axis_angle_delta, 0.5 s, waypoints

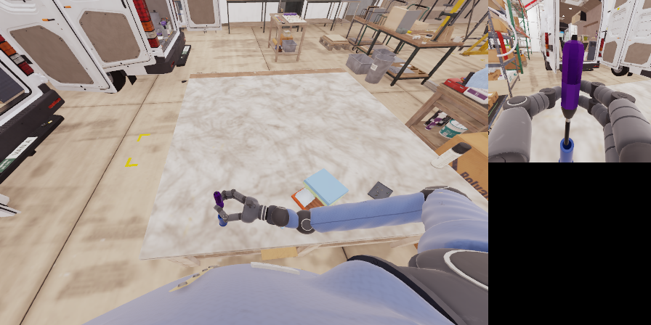R 443 76 273, 33 94 -10, 94 -33 -1, 24, tips 0 -23 176, 15 23 178, -15 23 177. Base. Head -4 51. Camera 130 -12 947, 62 -4 -78, -7 -100 0

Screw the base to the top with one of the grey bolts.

position: -1.5 -10.4 6.9; rotation: -0.61 0.41 0.68 17.5; gripper: 0.9; thumb: 0.0 2.8 -1.3; index: 0.0 -2.4 -0.9; middle: 0.0 -2.3 -1.0
base: 0.0 0.0 0.0
